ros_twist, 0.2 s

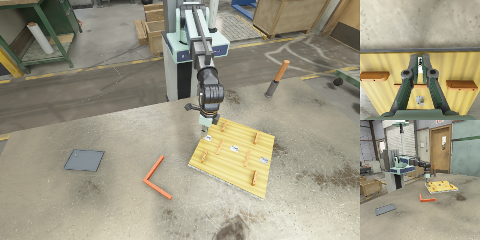R 635 -114 48, 3 -3 -100, -74 67 -4, 6. Base. Camera 1029 -334 670, -61 16 -77, 26 96 -1

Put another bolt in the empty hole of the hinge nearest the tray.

twist: {linear: {x: 0.002, y: 0.002, z: -0.005}, angular: {x: -0.01, y: 0.02, z: 0.00}}
gripper: {position: 0.004}
cmd_vel: {linear: {x: 0.000, y: 0.000}, angular: {z: 0.00}}
